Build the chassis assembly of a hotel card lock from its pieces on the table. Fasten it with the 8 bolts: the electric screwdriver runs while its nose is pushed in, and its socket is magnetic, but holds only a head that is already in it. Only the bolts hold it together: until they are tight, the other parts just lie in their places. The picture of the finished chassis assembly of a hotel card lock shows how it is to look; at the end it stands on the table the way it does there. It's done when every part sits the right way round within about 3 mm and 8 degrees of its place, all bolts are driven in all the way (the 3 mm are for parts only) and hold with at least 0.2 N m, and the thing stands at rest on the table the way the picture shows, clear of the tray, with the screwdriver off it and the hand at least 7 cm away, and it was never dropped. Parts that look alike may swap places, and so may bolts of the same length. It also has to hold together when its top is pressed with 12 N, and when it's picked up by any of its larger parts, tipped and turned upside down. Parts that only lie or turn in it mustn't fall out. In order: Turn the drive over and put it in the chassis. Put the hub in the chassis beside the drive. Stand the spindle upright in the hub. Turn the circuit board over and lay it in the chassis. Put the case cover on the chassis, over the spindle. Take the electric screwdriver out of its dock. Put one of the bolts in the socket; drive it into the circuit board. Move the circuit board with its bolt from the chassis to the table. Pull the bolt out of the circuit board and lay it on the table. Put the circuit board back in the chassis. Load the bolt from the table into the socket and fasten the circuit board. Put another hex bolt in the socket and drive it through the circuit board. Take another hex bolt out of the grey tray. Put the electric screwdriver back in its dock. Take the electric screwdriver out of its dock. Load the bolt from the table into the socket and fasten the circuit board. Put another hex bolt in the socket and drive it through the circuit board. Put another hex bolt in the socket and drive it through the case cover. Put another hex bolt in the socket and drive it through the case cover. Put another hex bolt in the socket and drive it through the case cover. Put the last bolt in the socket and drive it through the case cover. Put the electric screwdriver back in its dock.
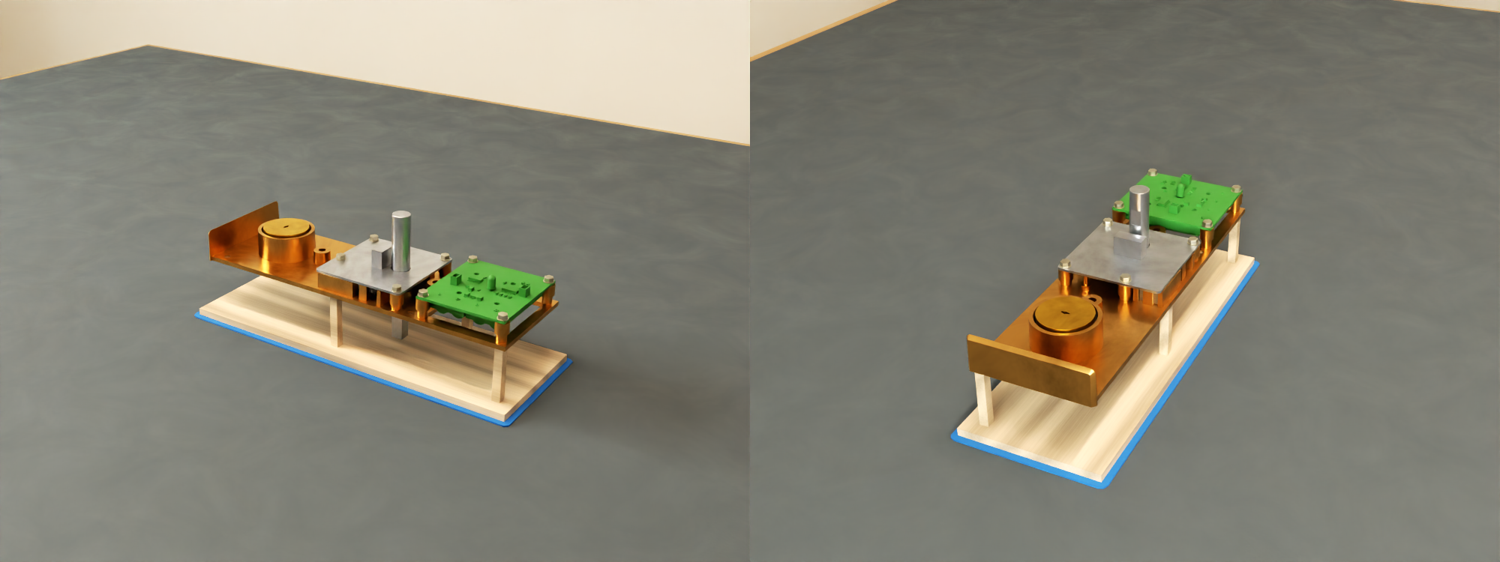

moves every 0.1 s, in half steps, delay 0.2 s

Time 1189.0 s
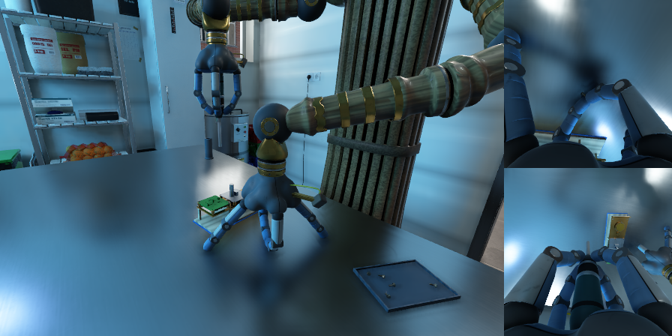C518 R473513437500600500504500400025t500479678i521500678m500523678r477499678e448422537 L511585368500600499520499402000t500508662i637500664m500492662r362500664e610483351

Rt496527483 L509492502i492500505r508500505
Rt496527483r541500470 L509494502i492500505r508500505
Rt496527483 L509496502i492500505r508500505
Rt496527482r541500469 L508496500i492500504r508500504
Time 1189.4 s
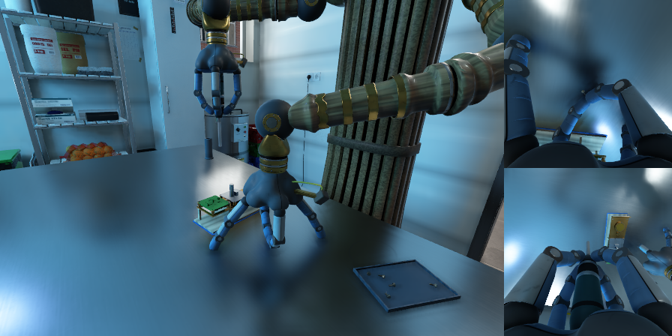C518 R473513437500600500504500400025t500479678i521500678m500523678r477499678e448422537 L512583368500600499520499402000t500508662i628500671m500492662r372500671e611483350

Rt496527483 Li494500503r505500502
Rt496527483 Li495500502r504500502
Rt496527483 Li494500503r506500502
Rt496527483 L500500502t500498498i497500501m500504497r503500501
